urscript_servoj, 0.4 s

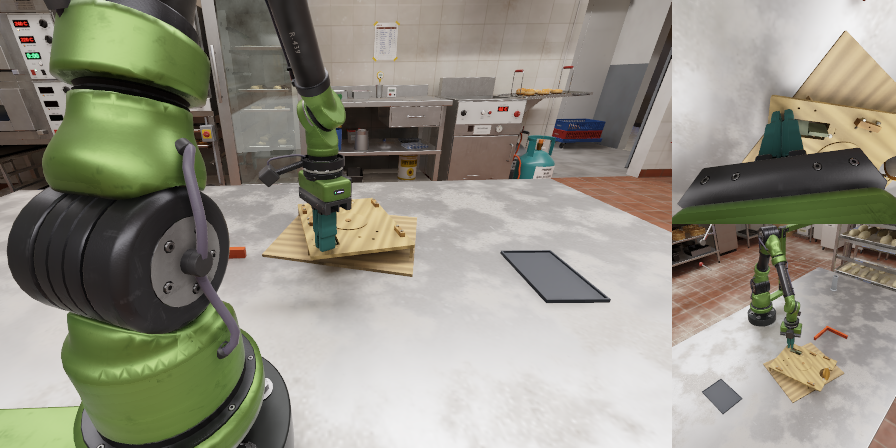R joints 20 19 0 124 -11 43 29, 314 -116 50, 0 0 -100, 87 49 0, 5. Camera -174 -122 314, 90 -2 -43, -3 -100 -1
servoj([0.3509, 0.3322, -0.0044, 2.1696, -0.1844, 0.7424, 0.5041])
rq_move(242)

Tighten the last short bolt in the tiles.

servoj([0.3011, 0.3403, -0.0570, 2.1621, -0.1515, 0.7477, 0.7167])
rq_move(240)
